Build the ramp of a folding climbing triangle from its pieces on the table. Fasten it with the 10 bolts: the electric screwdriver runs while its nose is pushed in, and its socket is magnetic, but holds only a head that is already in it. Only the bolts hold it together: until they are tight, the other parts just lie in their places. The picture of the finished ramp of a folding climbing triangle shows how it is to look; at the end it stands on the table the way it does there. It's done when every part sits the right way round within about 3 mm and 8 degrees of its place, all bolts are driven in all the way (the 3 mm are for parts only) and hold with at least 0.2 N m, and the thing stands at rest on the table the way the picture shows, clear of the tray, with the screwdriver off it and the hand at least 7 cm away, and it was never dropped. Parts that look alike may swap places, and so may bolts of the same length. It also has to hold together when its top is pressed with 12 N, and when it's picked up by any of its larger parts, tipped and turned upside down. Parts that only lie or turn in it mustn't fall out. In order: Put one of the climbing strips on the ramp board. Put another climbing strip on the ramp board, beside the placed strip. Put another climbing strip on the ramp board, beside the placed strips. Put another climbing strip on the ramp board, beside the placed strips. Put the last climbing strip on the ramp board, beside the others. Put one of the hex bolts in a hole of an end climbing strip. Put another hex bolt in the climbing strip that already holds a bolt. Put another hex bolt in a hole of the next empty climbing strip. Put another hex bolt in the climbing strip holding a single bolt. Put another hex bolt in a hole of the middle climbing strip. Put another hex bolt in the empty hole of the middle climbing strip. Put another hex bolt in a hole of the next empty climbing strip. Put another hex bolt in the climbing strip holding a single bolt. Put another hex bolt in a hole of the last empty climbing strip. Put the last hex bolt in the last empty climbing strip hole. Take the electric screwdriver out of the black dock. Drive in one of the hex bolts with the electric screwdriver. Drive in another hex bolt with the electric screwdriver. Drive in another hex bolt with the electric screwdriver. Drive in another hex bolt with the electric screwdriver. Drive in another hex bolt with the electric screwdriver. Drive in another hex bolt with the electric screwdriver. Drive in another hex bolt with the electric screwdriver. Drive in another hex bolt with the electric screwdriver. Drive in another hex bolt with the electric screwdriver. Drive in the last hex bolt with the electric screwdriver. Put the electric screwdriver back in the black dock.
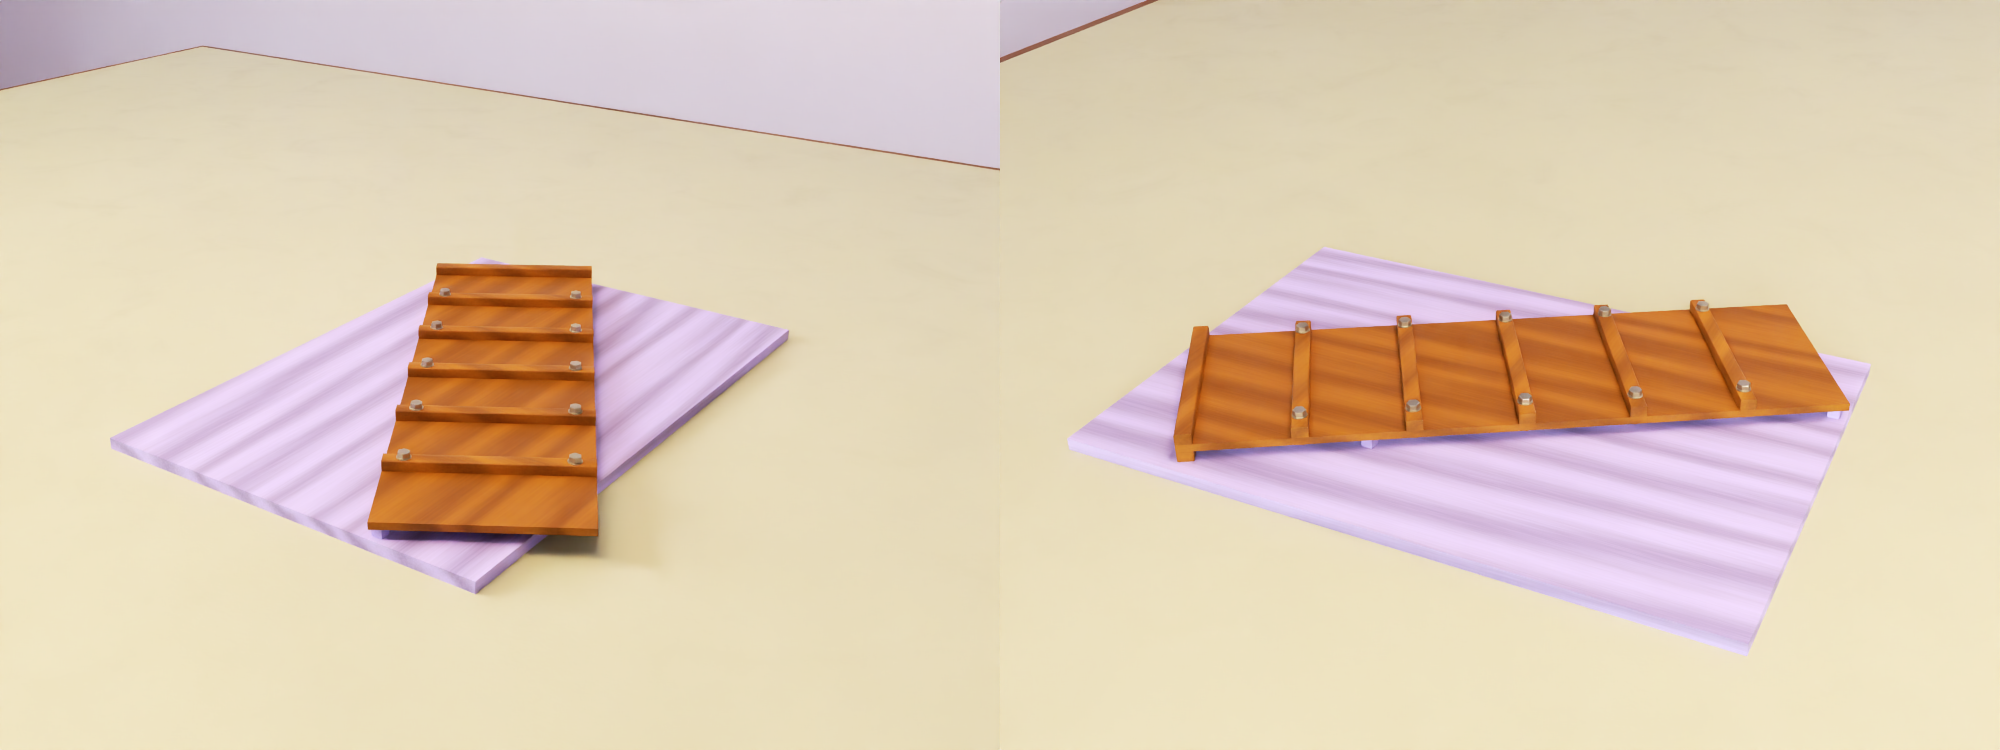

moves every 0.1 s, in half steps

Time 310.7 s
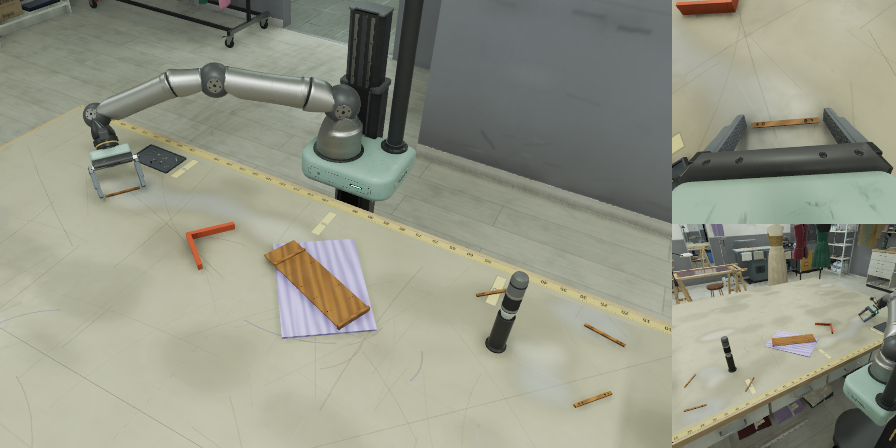C540 R356755579536570439414500450110e420688630

R500500500500500500478
hold
hold
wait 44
R500498500
R502478498502498500500
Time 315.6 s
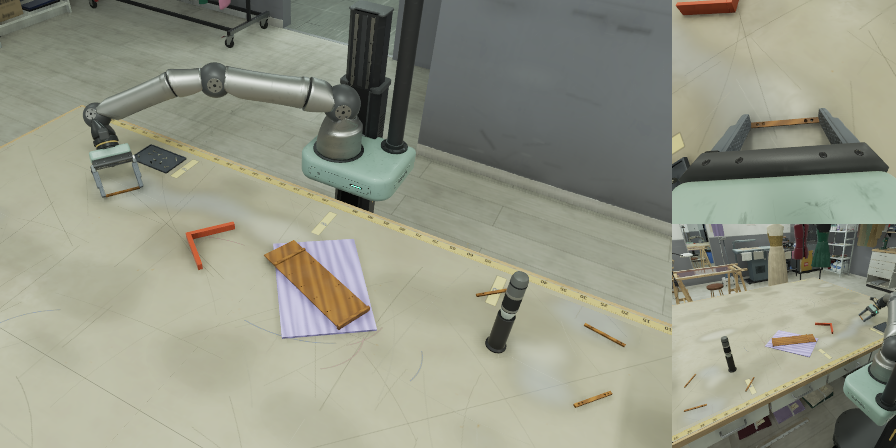C540 R356754579536570439414500449096e420688630

R504454497504498502500
R516446488513494510500e521434474
R529452477520488515500
R536462468526486517500
R536472470528486517500
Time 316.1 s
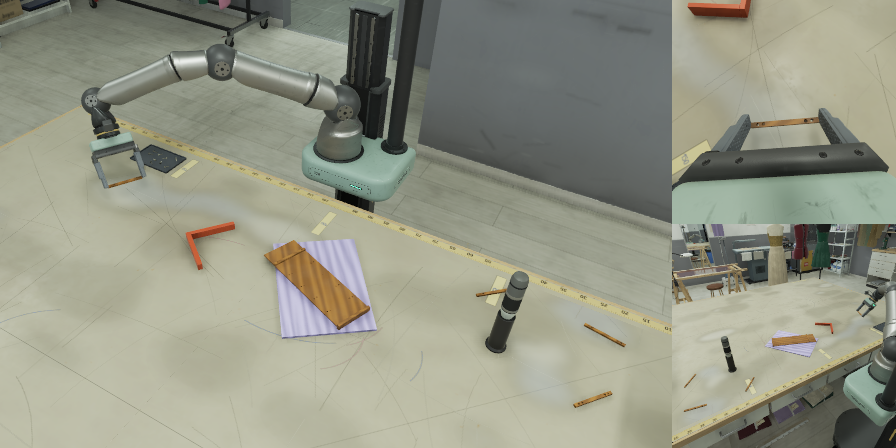C540 R362742574532583454418500442096e427671623

R538480466528486519500
R539486464528486519500
R540490467526486521500
R542496469526486521500
R544496469525486523500
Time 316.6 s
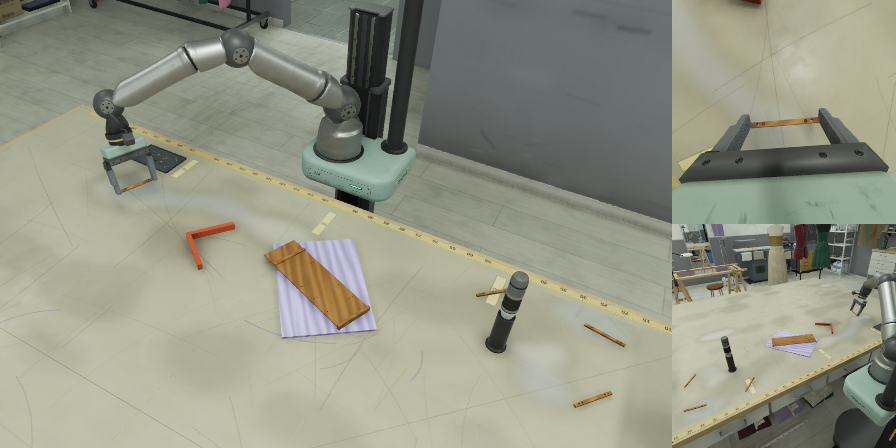C540 R373739565519596480427500432096e441654609

R543500465525486523500
R543500465523486523500
R542502467523486523500
R542502467523486525500
R543502465521486527500e567472450
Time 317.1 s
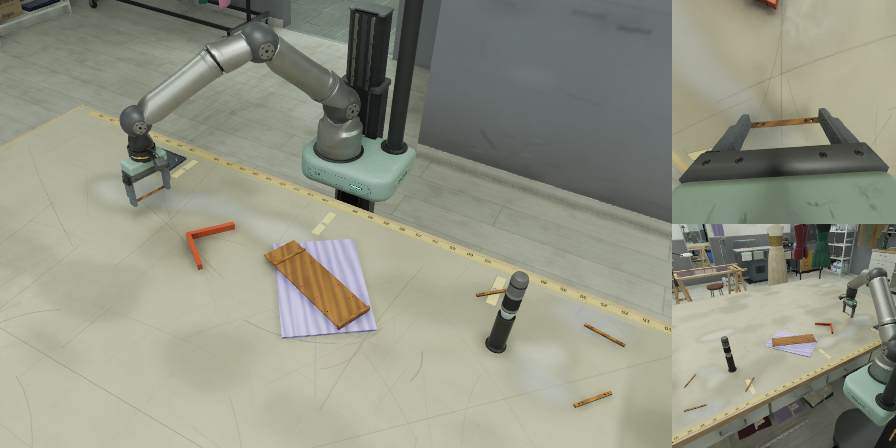C540 R385739555497600503437500422096e457644597

R543500465519486526500
R545500465519486526500
R544502467521486527500
R545502465519486526500
R543502465519486528500
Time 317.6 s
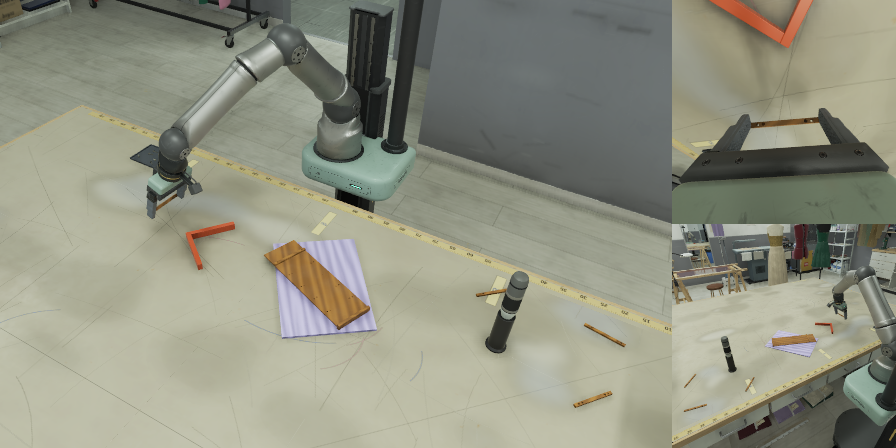C540 R397740546470594518448500415096e475640585

R542504467516486530500
R542508467516486530500
R540508469517486528500
R540512467515486530500
R540518469513486530500
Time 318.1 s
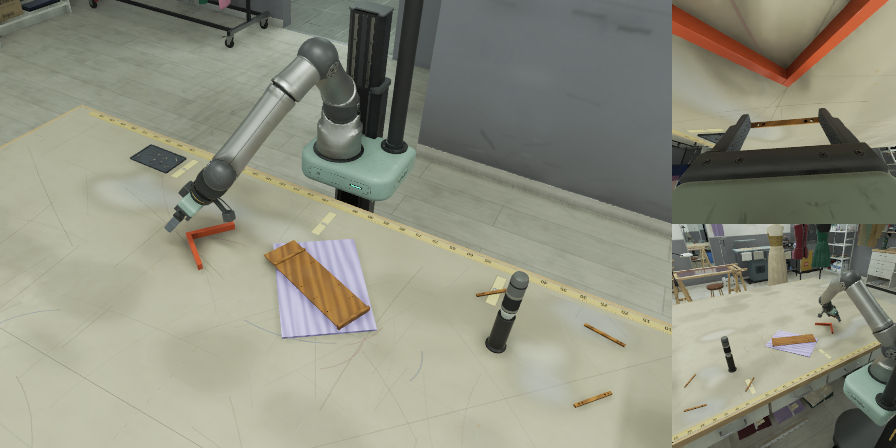C540 R409742537442578525460500408096e495643573

R540530469511490524500
R536544470506494515500
R522544483503496508500
R509534495
R502520500
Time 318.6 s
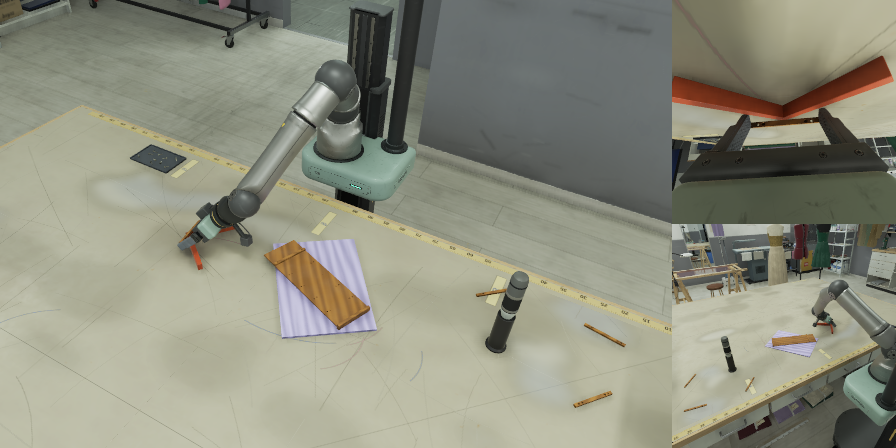C540 R415752532433570525465500406096e506652563

hold
hold
hold
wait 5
R500500500500500500514
hold
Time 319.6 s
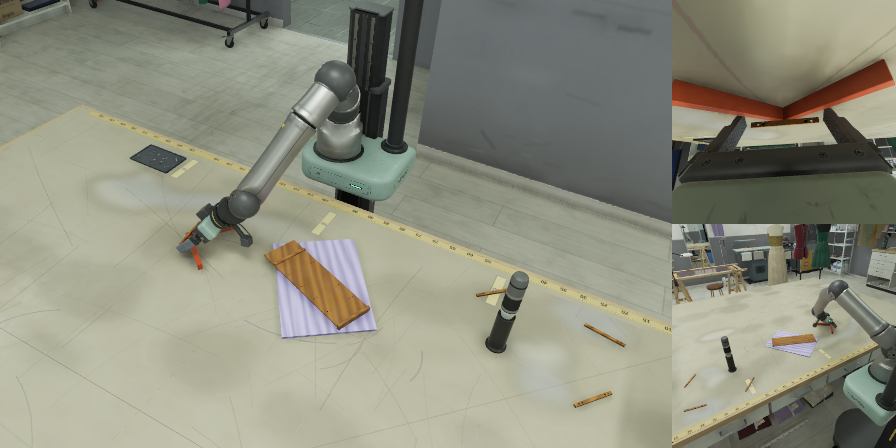C540 R415752532434570525465500406110e506652563

hold
hold
R500502500500500498500
R498502500497500490500
R496500502492500479500
R496498503487500470500
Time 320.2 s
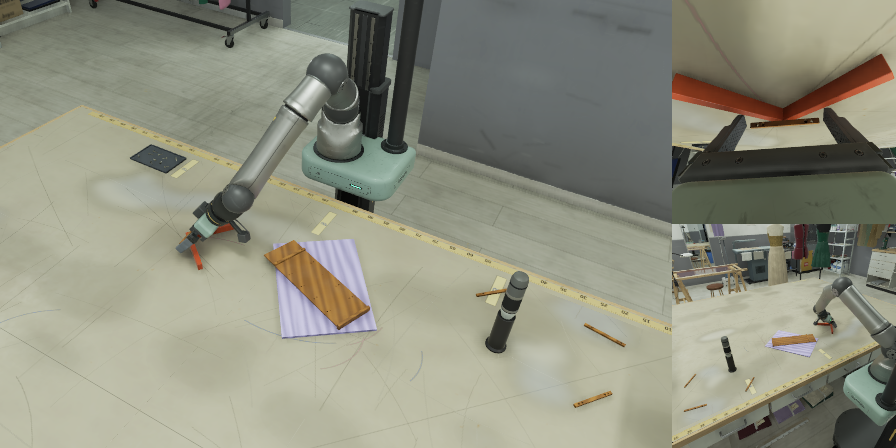C540 R415753532442578522465500406110e501649566

R498498502488500466500
R496498500488500466500
R496500500486500466500
R498500502486500466500
R498500502488500466500
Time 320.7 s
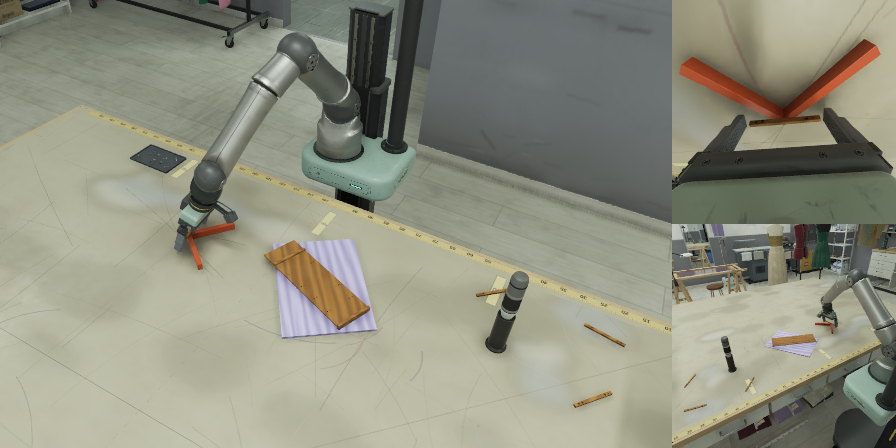C540 R414752533469594512465500406110e482642578

R498500500488500466500e444498533
R496500500486500466500
R498502500486500468500
R498502502488500468500
R498500502488500466500
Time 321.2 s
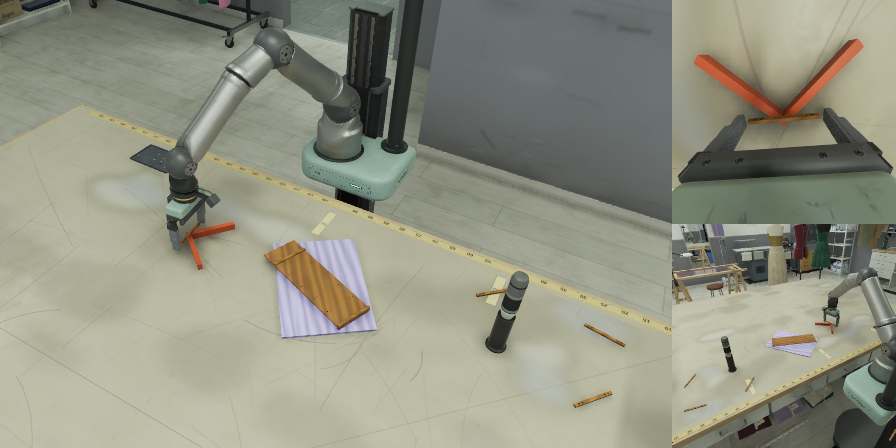C540 R413752533500600500465500406110e467643587

R496500502488500466500
R498502502488500466500
R500502502486500466500
R500502502486500466500
R500500502488500466500
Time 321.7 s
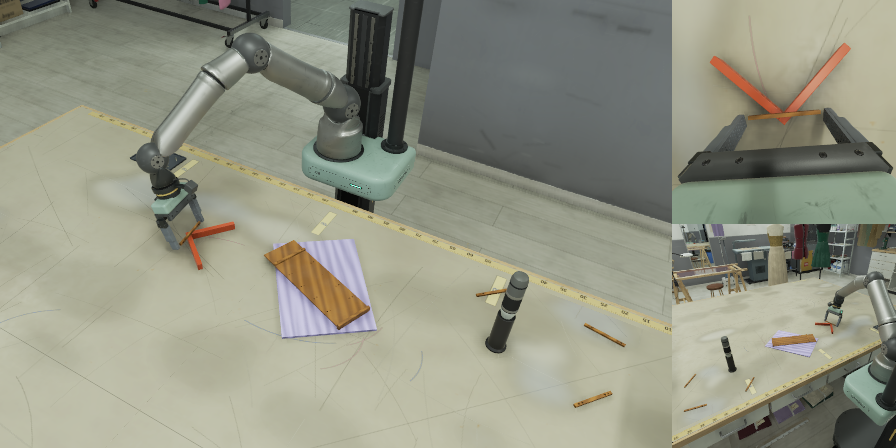C540 R413752533531594489465500406110e452651594

R500500500488500466500
R498500500488500466500
R498502500488500468500
R500502500488500468500
R500498502488500468500
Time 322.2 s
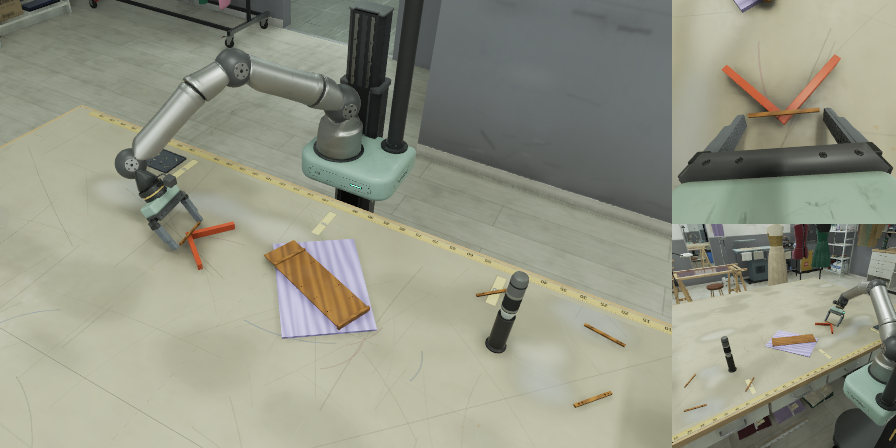C540 R413752533558578479465501406110e439663599

R498498502489500473500
R498500500492502483500
hold
R500500500500500498500
hold
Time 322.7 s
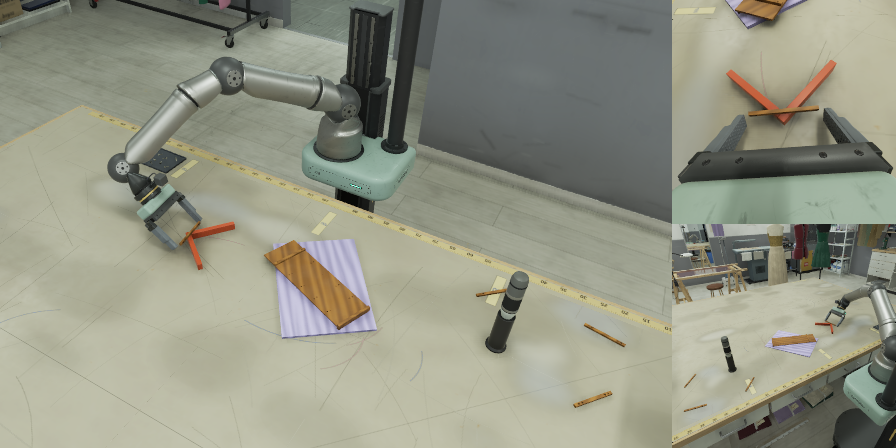C540 R412752533566570475465500406110e435670601

R500500500
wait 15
R502502500
hold
hold
R500500500498500500478
hold
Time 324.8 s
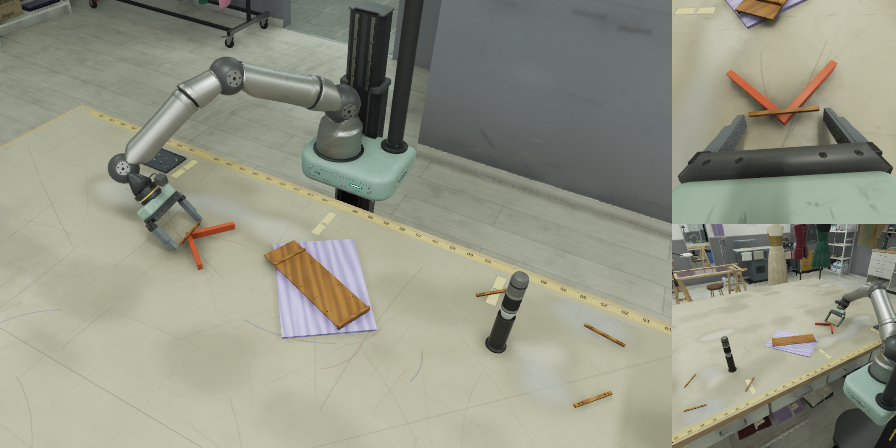C540 R413752533567570475465500406110e435670601

hold
hold
hold
R500500500500500500491
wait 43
R500496500
R506476497502500502500
R519456494503500506500
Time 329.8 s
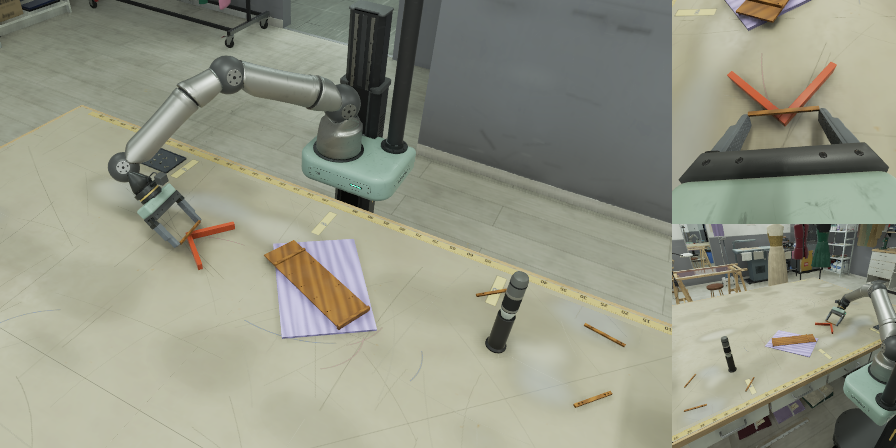C540 R413750533566571475465500406096e435668601

R536454488506504515500
R547464481509510523500
R553474480513510530500
R555484480514510532500
R555490480516512532500
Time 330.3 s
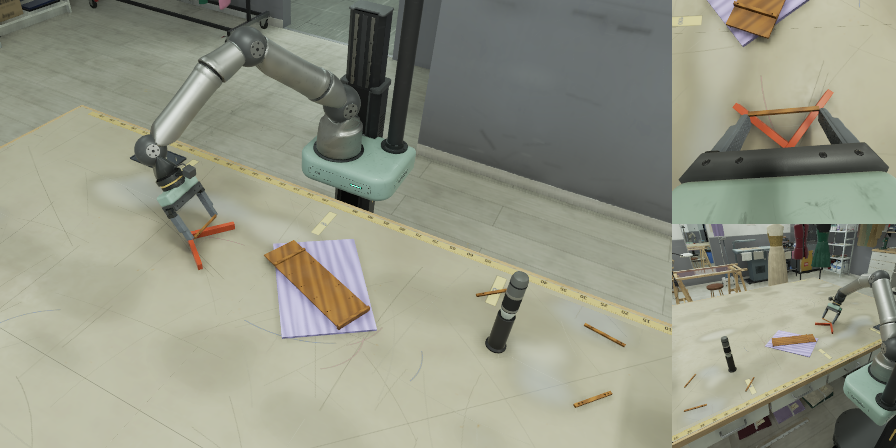C540 R426742528547586478458500409096e451647600

R555492480516512532500e584444476
R555494478516510530500
R555494478516510530500
R555494480518512530500
R555496480518512530500
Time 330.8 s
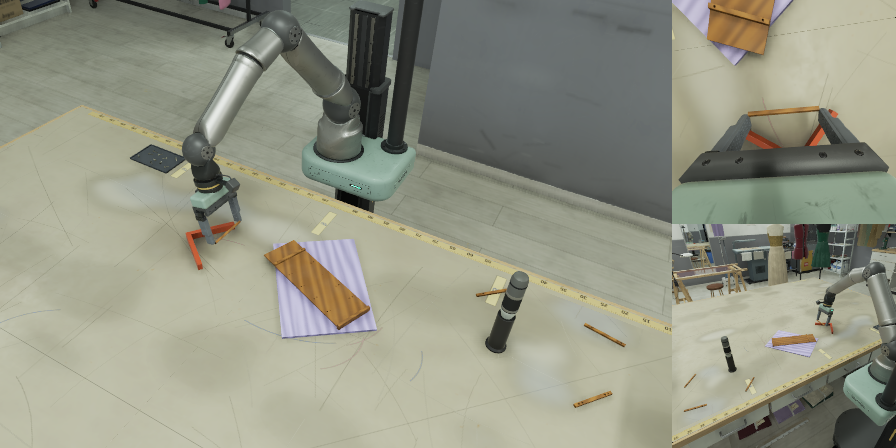C540 R441740523518598489448500415096e473635593

R555498480519512528500
R555498480521512529500
R555498480521510529500
R557498481521510529500
R555498480523512527500
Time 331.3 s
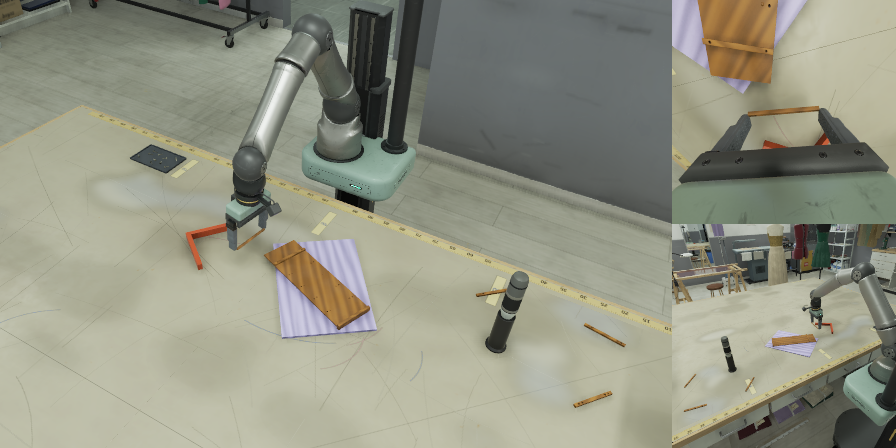C540 R456739518490599507439500421096e493633584

R555498478523512527500
R555498478523512527500
R557500479523512525500
R555502478523510525500
R555504478525510525500
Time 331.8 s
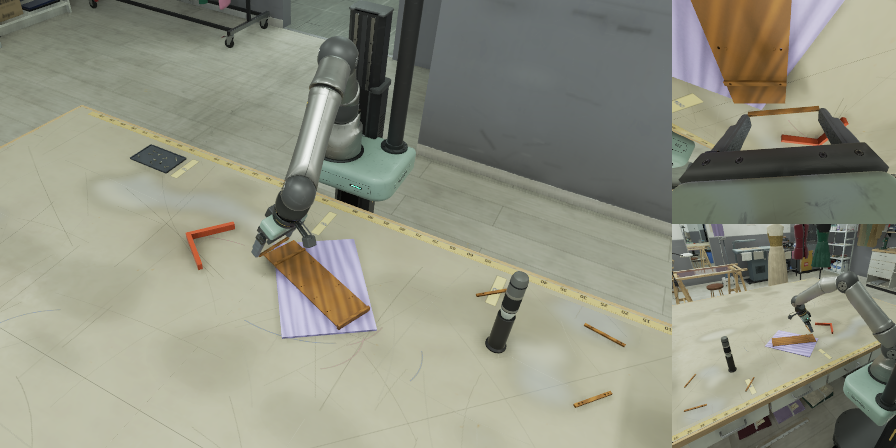C540 R471739512468590531431500428096e508642571

R557504479525512525500
R557508479525512523500
R559518481524510521500
R555528480520508517500
R538536486513506510500
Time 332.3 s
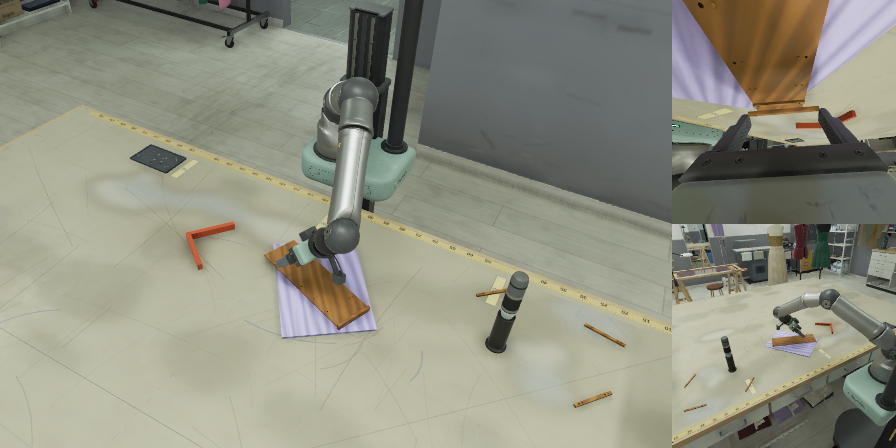C540 R487743506455572553424500435096e520662557

R519538494e518538482
R506524499
hold
R500500500
hold
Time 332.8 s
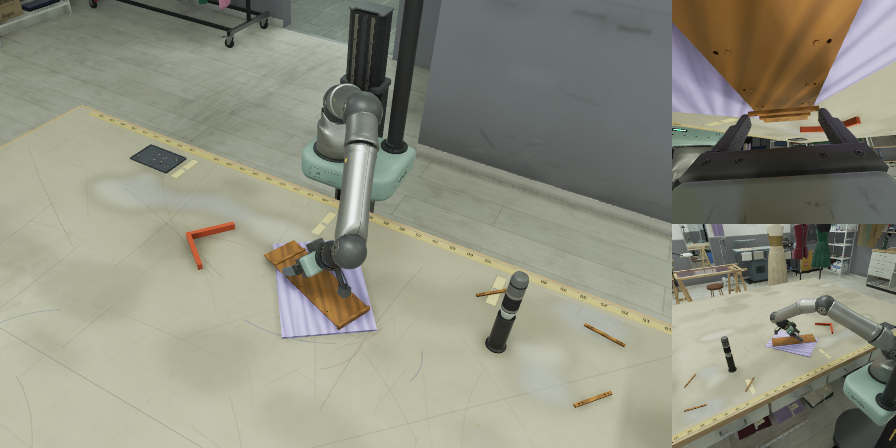C540 R490748505455571555423500436096e523667554

hold
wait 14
R500500502500500502500
R496502503498498504500
R493502507498496504500
R493504511
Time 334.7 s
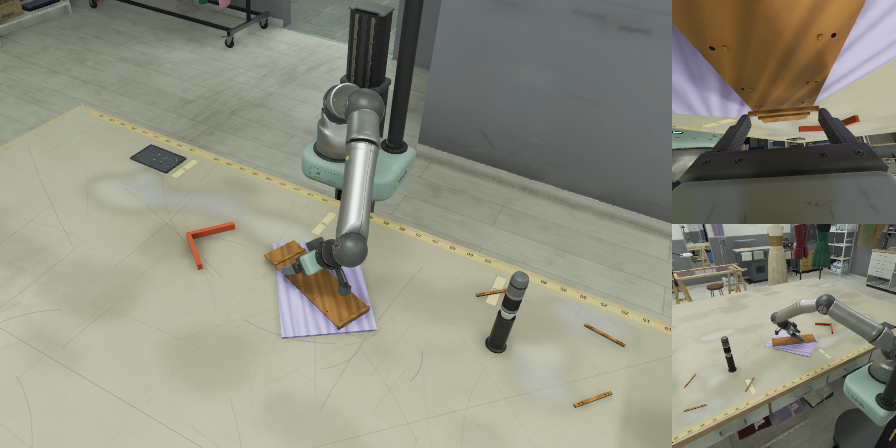C540 R489748506452570553424498435096e524665555

R493506509
R495508505
R500506502
R502506500
R500506500
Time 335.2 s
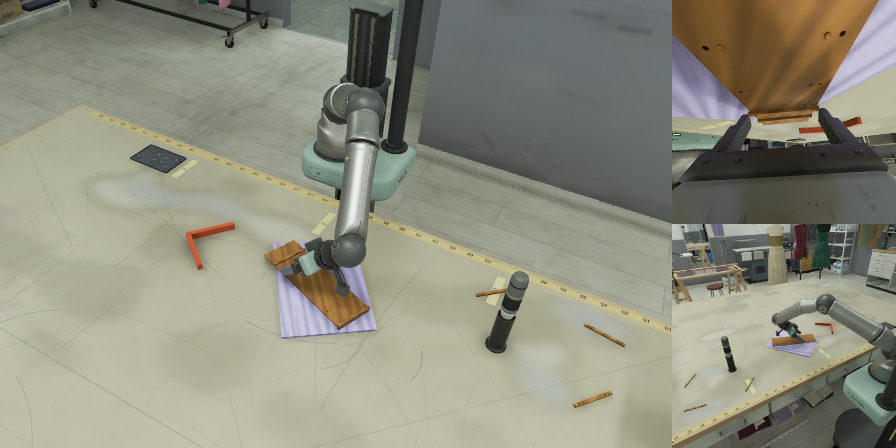C540 R488750507452570553424498435096e524665555

R500504500
R500504500
hold
R500502500
hold
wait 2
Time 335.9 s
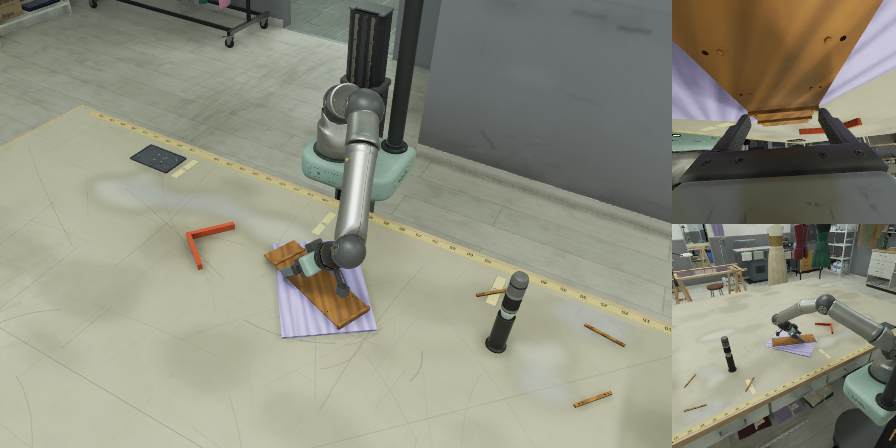C540 R488750507452570553424498435096e524665555

R500500500500498500514
hold
R500500500500500500500
hold
hold
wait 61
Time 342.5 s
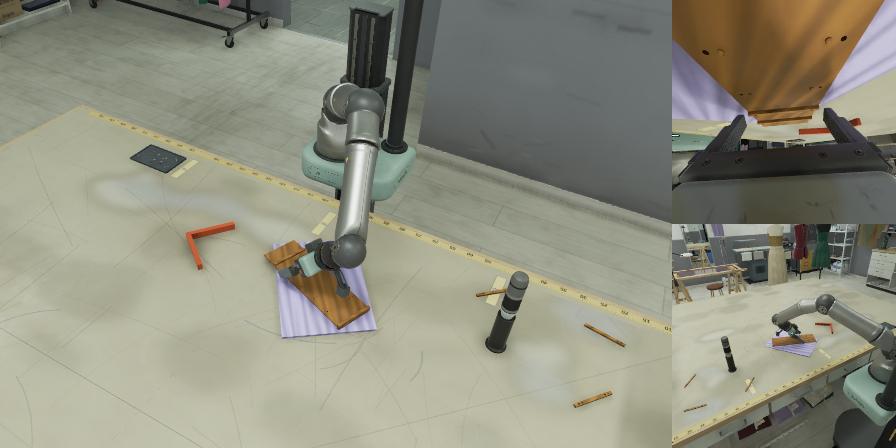C540 R488750507452570553425498434110e524665555

R502492500
R512470499498500500500
R531452496495502495500
R561452493487506488500
R584464490482508484500
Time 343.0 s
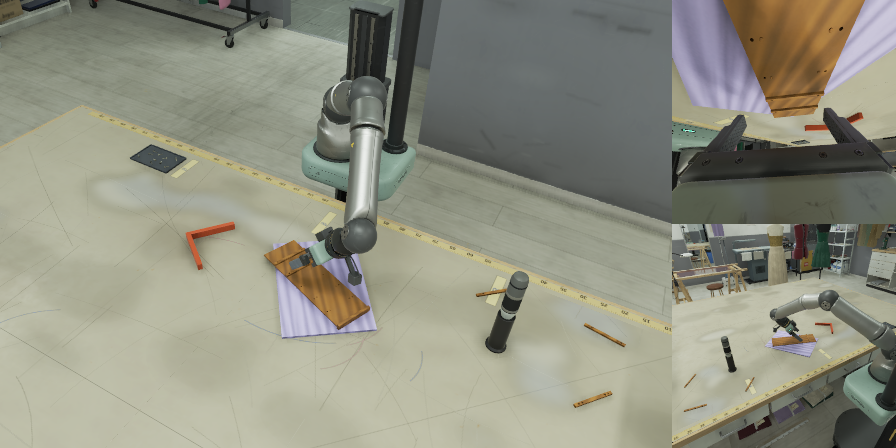C540 R498741506458576549423498437110e525659559

R590476489476508481500
R586488486472510479500
R584494488473510477500
R588496486472510479500
R588496485470510478500
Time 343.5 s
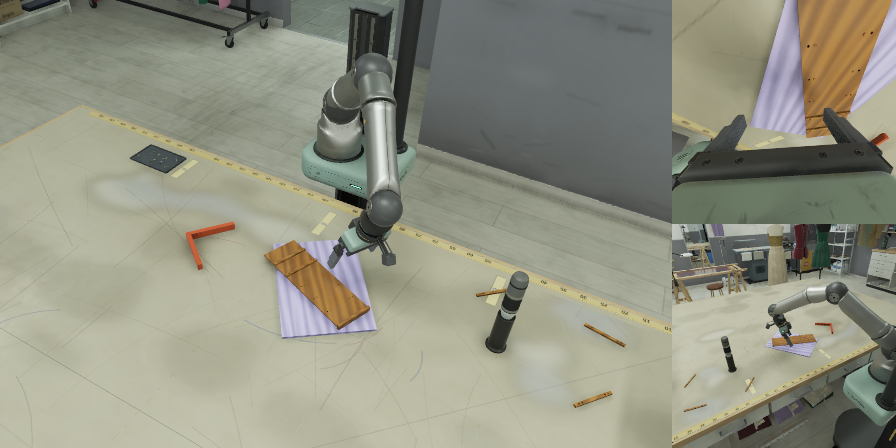C540 R522738503478593530417498445110e528648567

R588496486470510478500
R588496486470510480500
R590496487470510482500
R588496486468510482500
R588494486468510482500
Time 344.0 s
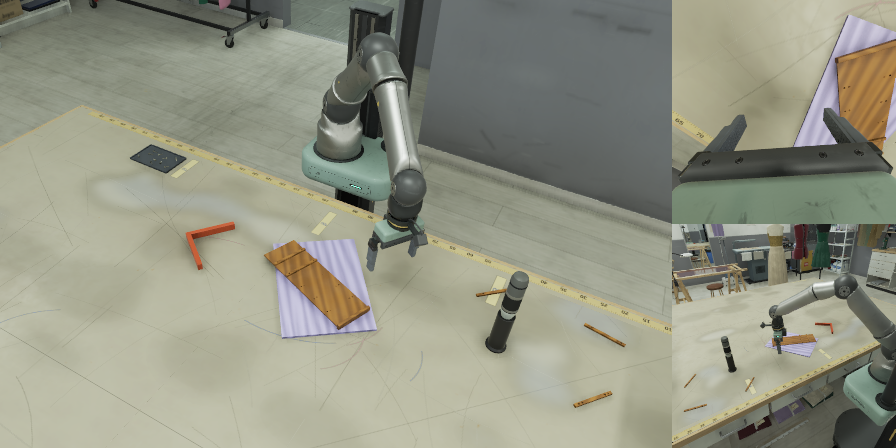C540 R547737499497600502412498453110e531639576

R588494488468510482500
R586496488468510482500
R586498488468510484500
R588498490468508484500
R590496493467508486500
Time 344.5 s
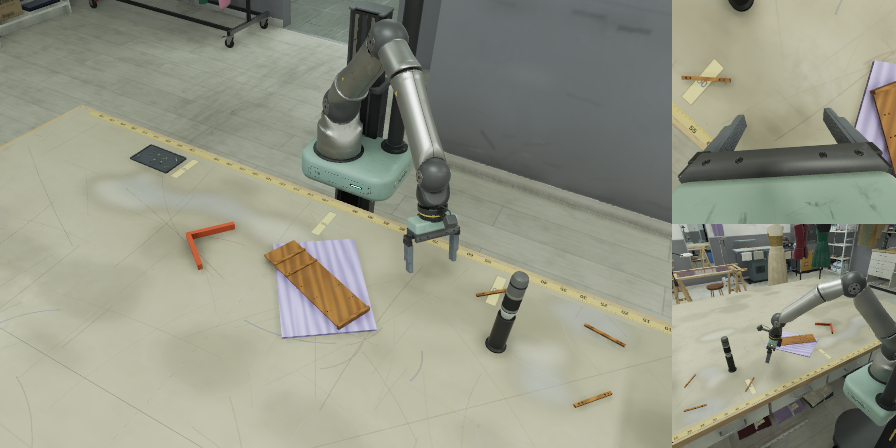C540 R571736496511595472407500462110e536634584

R587496494467510486500
R587498494467510488500
R585500494465510488500
R588504490465510488500
R588506488467508490500
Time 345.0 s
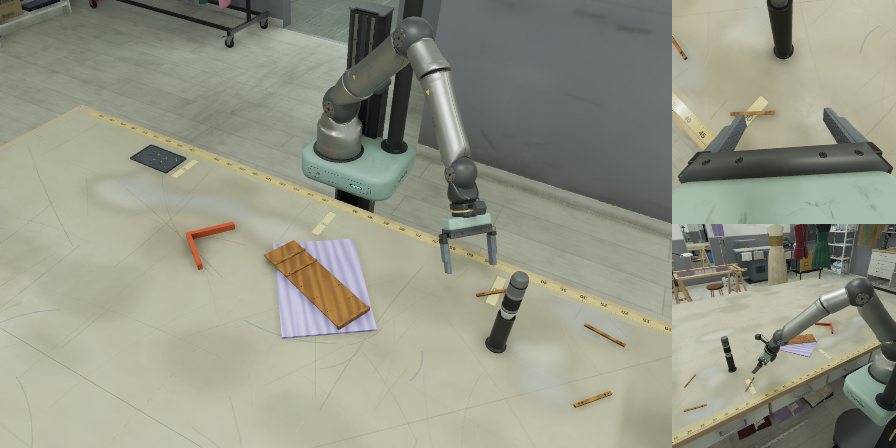C540 R595737494518580442404500471110e553635593

R588508490473508493500
R578512491478506495500
R558522491
R535524494496500500500
hold
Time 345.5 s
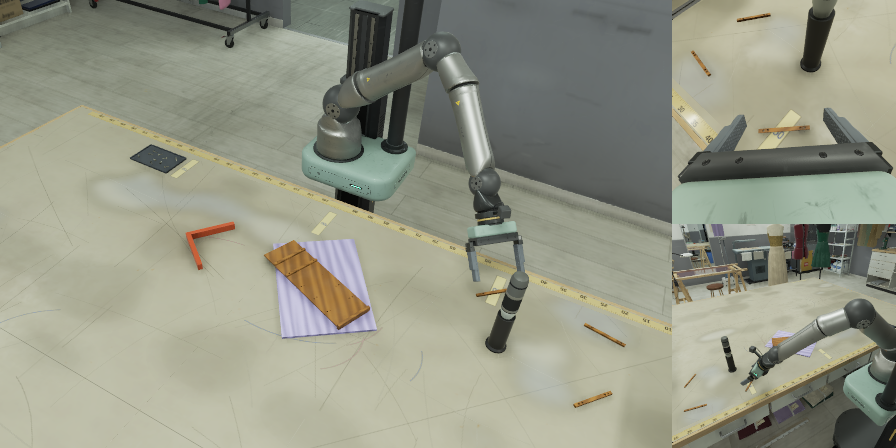C540 R611741492518571432403500474110e574646600

R504504500
R500500500
hold
hold
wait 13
R500506500
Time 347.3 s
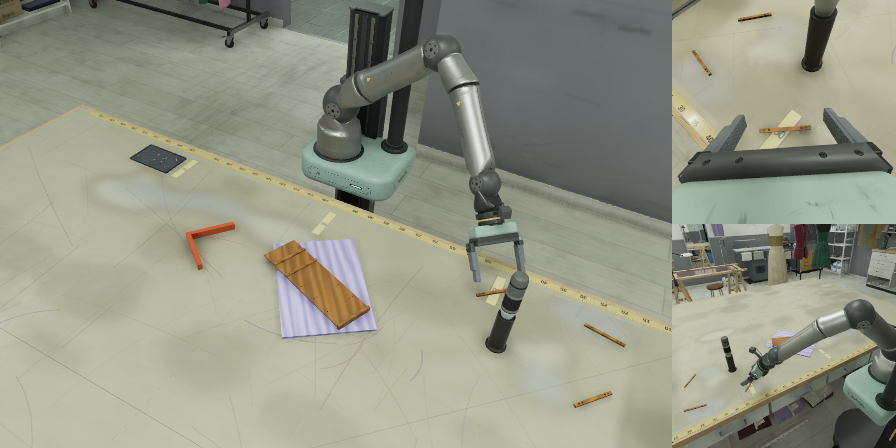C540 R611741492518571432403500474110e574646600

R502522498
R502540498
R502548498
R500544500
R500536500
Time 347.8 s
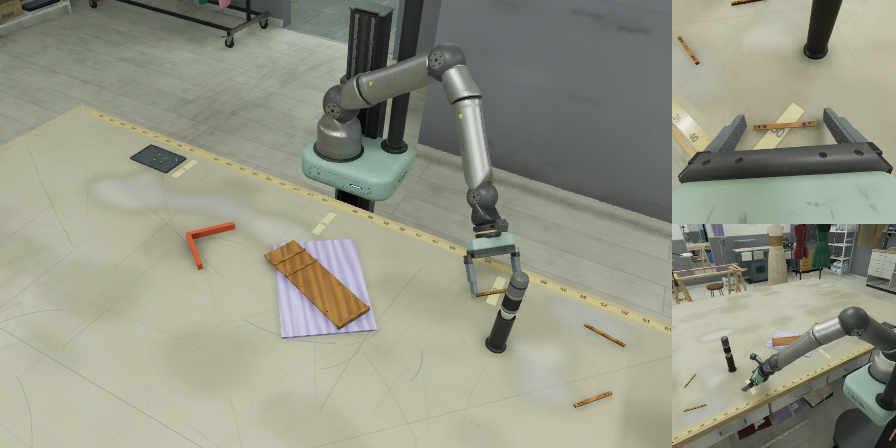C540 R611752492518571432403500474110e578652597

R502524500
R502514500
R500506502
R500502500
hold
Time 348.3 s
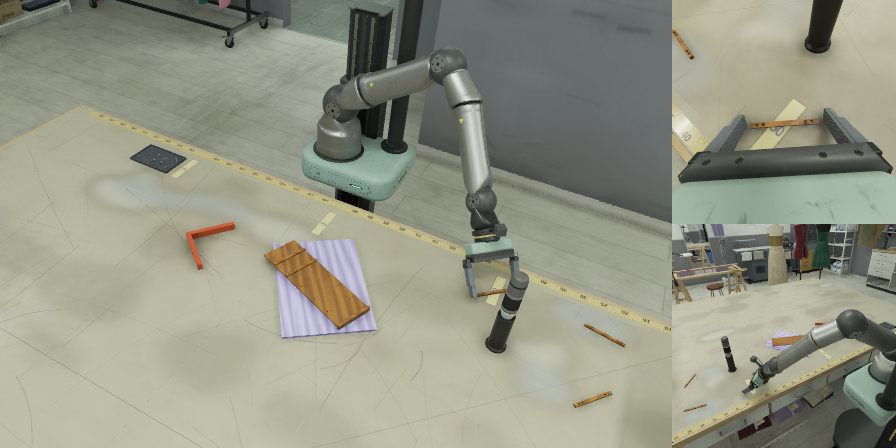C540 R612755492518571432403500474110e579654596

R500500500500502500500
hold
hold
hold
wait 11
R500500500500500500478
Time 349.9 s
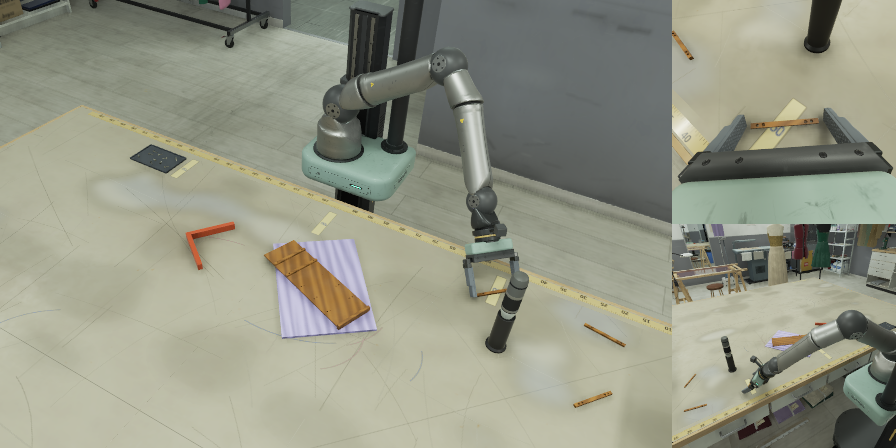C540 R612755492517571432403500475110e579654597

hold
hold
hold
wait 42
R498480502
R492452503500498500500
